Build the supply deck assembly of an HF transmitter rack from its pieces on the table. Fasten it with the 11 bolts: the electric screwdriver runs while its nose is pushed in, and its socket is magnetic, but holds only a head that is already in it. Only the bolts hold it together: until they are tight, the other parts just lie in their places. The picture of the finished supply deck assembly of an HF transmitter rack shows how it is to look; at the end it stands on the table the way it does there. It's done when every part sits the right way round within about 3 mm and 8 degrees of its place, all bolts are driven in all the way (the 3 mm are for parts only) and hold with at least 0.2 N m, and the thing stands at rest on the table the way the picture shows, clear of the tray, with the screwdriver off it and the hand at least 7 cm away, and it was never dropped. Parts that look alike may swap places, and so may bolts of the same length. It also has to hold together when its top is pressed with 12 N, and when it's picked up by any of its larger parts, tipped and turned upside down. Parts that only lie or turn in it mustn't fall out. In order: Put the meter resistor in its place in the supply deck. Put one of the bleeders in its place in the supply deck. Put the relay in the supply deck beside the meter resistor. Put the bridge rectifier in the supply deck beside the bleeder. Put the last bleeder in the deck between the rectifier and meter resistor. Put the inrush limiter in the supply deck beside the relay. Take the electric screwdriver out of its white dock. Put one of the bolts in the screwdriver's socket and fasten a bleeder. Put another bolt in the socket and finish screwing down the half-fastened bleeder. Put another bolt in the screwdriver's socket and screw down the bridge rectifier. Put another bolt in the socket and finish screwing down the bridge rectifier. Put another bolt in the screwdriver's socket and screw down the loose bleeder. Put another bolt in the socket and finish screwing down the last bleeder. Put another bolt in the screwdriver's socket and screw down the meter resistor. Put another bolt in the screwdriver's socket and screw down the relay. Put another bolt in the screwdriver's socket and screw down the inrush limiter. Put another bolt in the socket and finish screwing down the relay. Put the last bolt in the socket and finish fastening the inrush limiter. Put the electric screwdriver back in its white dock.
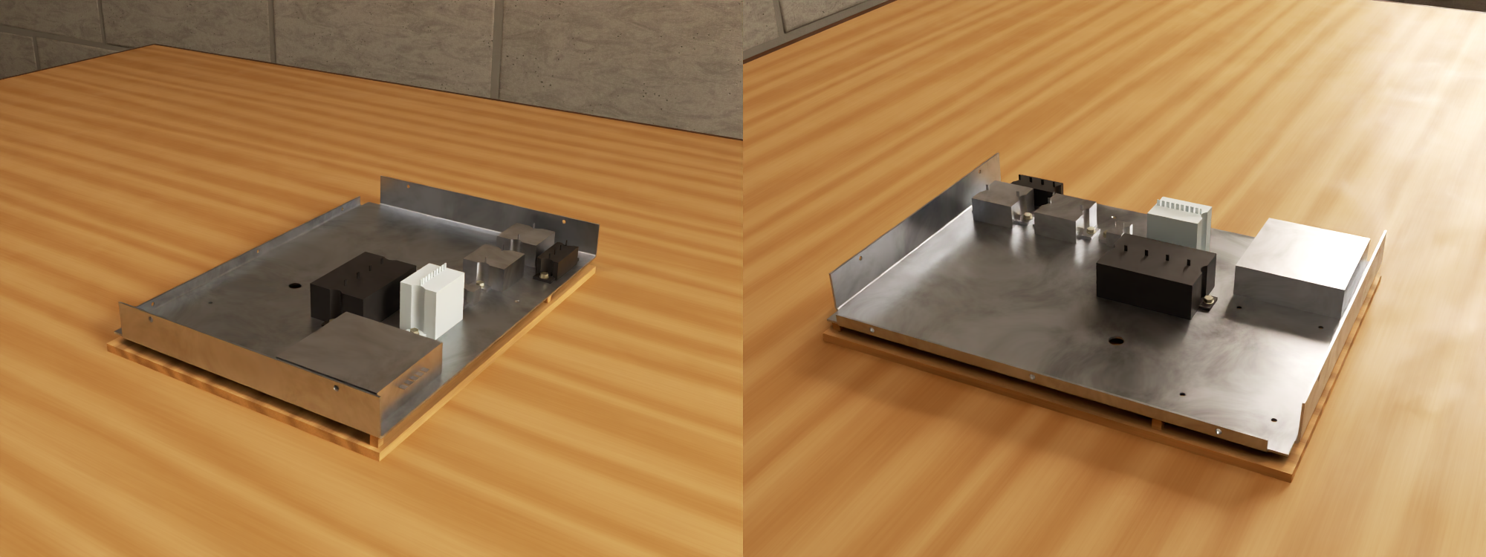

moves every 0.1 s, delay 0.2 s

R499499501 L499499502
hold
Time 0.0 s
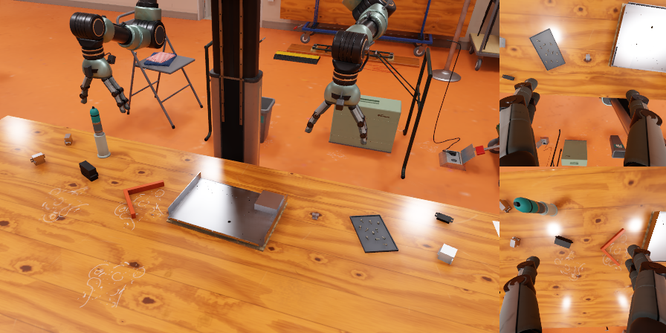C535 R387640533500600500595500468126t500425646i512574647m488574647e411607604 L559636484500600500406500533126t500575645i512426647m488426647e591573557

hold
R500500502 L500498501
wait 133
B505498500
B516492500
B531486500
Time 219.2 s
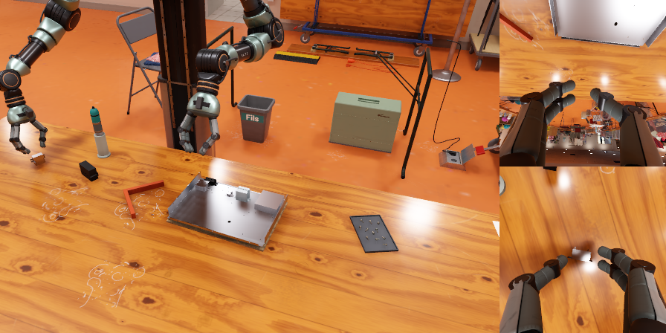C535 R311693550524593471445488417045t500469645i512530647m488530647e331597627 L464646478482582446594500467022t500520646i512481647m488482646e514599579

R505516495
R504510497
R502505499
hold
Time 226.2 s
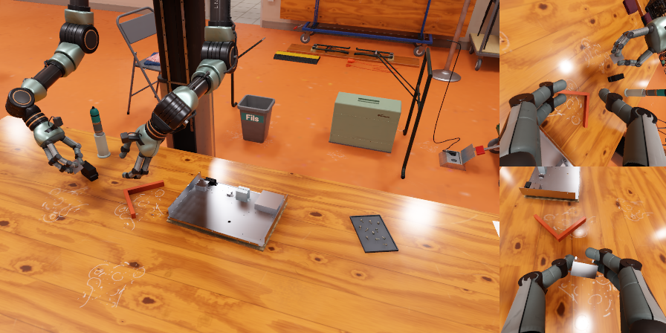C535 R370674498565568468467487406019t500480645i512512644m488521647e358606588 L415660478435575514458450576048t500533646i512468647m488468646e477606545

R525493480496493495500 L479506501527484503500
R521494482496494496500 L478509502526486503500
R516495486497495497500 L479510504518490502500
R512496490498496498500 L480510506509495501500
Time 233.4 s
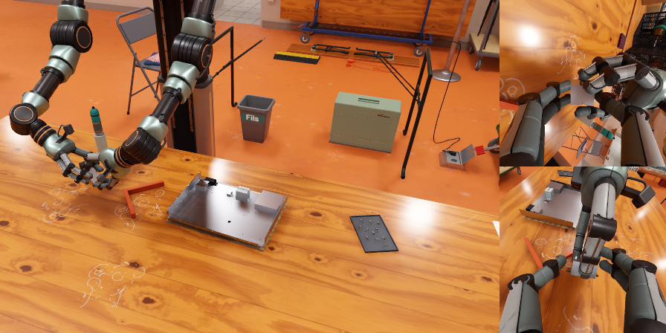C535 R387671483578557473482480404050t500466646i512533646m488533646e360599567 L389673482425560529442420516029t500523646i512478647m488477646e460598529

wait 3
R499498501
R498497502
R495495503
R493494504
R490491505
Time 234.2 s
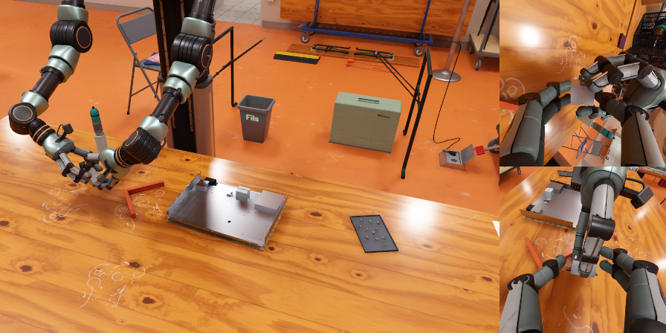C535 R386670483577557473482480404050t500466646i512533646m488533646e360600568 L389673482425560529442420516029t500523646i512478647m488477646e460598529

R486488506
R486488506
R488490506
R492493504
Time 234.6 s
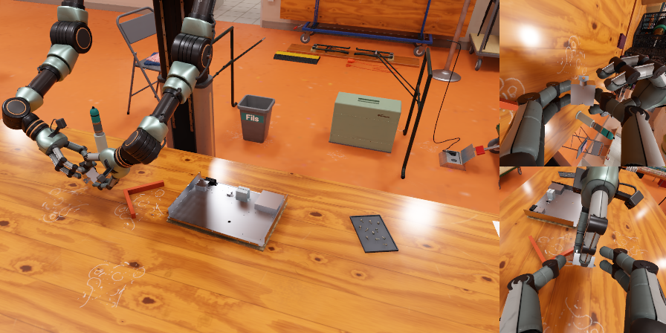C535 R381666485577557473482480404050t500466646i512533646m488533646e358601571 L389673482425560529442420516029t500523646i512478647m488477646e460598529

R497496502
R500498501
hold
hold
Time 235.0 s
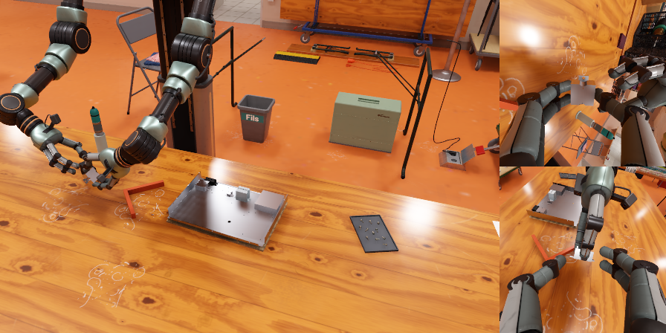C535 R379664486578557473482480404050t500466646i512533646m488533646e357602573 L389673482425560529442420516029t500523646i512478647m488477646e460598529

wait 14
R500499502 L501499501
R495497505498499504500 L509500504496503498500
R489494509495498509500 L519501507491506497500
R483491515492496515500 L531503511485510496500
R478489519490494519500 L540505513481514495500
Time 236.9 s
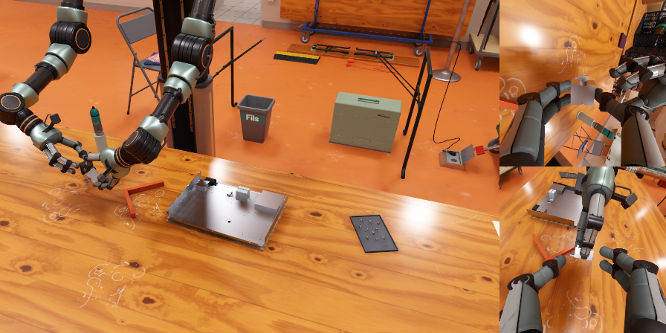C535 R377664487575560473483477404050t500466646i512533646m488533646e357603576 L391673483427562529441422521029t500523646i512478647m488477646e462600533

R474488521488492522500 L545506514479517494500
R471488522488491525500 L548506515479519492500
R470489522489490525500 L547506515480521492500i500514496
R470489522489488526500 L549507515480522491500
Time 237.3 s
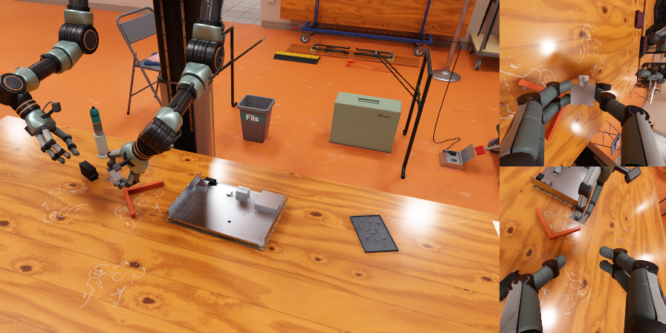C535 R367660495558575469502461408050t500466646i512533646m488533646e359607590 L408676488438575524444437554029t500523646i512478647m488477646e471606546

R472489522490487525500 L548507515482523491500
R472489523491487525500 L548507515483524490500
R472489522492487525500 L548507515484525490500
R473490521493486524500 L548507514484525489500
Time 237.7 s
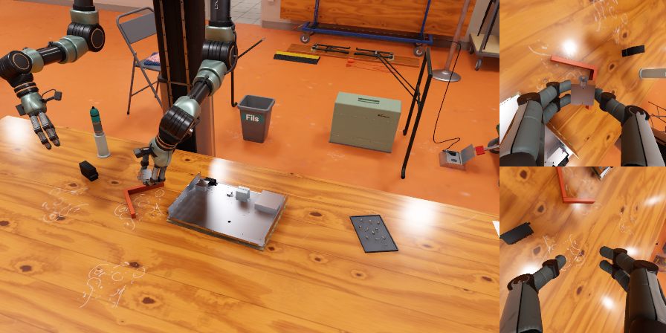C535 R353656504533587464534453418050t500466646i512533646m488533646e360608602 L430679493456588518461463584029t500523646i512477647m488477646e481608558

R473490521493485524500 L548507514485526489500
R472490522493484525500 L548507514487527488500
R473490522494484524500 L547507514489527488500
R472490522494484524500 L548508515489528487500
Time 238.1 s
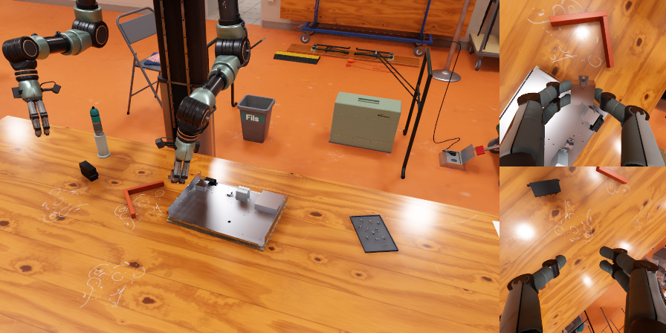C535 R342652512512591460562461432050t500466646i512533646m488533646e359608611 L448682498474596511488486598029t500523646i512478647m488477646e488608566

R474491520495485522500 L544511514491526488500
R476492519496485520500 L538515512492523490500
R481493515496488517500 L525520507495515494500
R486495511497491512500 L510522504
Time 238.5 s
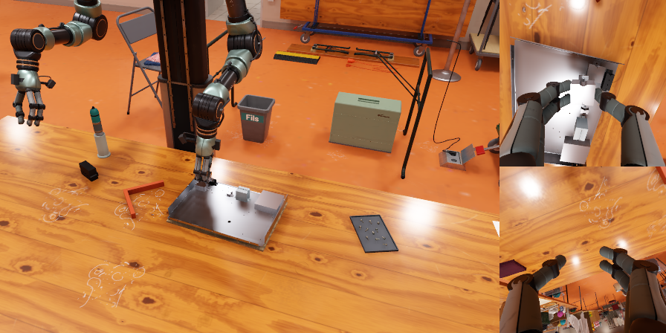C535 R329648522489587452588485454050t500466646i512533646m488533646e352604629 L471687504495600501531501595029t500523646i512478647m488478646e499605577

R491496507498494508500 L501519501
R494498505499496505500 L499513500
R497499503499498503500 L500506500
hold
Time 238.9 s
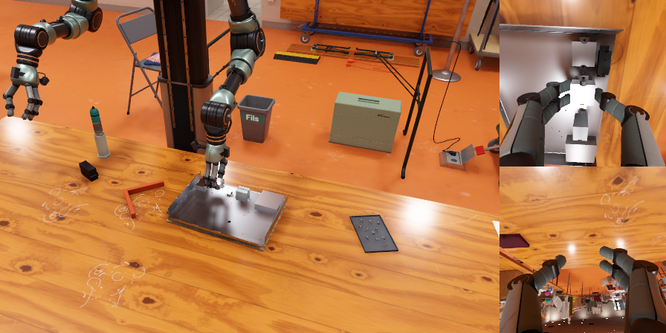C535 R323646526482583447594499466050t500466646i512533646m488533646e347600635 L475696505499600498539502592029t500523646i512478647m488478646e498605576

L500499501
hold
hold
hold
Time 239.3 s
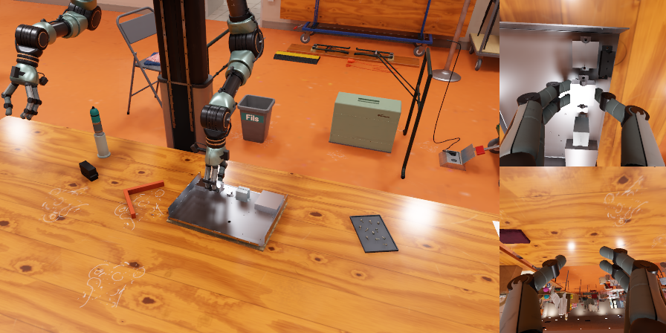C535 R323645526481582446595500468050t500466646i512533646m488533646e347600636 L475697505499600498539502592029t500523646i512478647m488478646e498606576

hold
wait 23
L501502501
L501506501
L501507501
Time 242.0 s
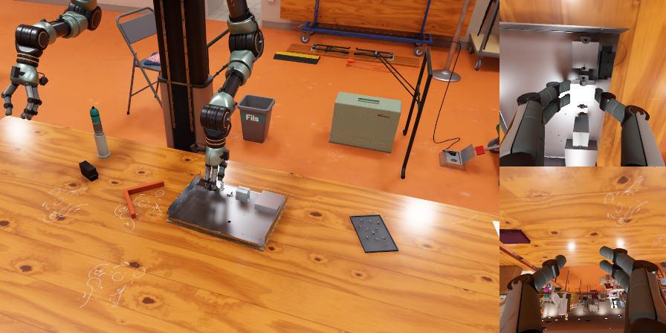C535 R323646526481582446595500467050t500466646i512533646m488533646e347600636 L475697505499600498539502592029t500523646i512478647m488478646e498606576

hold
hold
hold
hold
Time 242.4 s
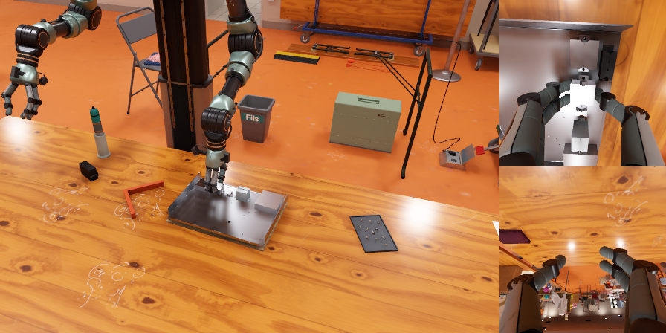C535 R323646526481582446595500467050t500466646i512533646m488533646e347600636 L475699506499600498539502592029t500523646i512478647m488478646e497606575

hold
hold
hold
hold
hold
hold
Lm500513496
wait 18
L500500500
L500501500500499500500
L500501500
L500501501
L501502501
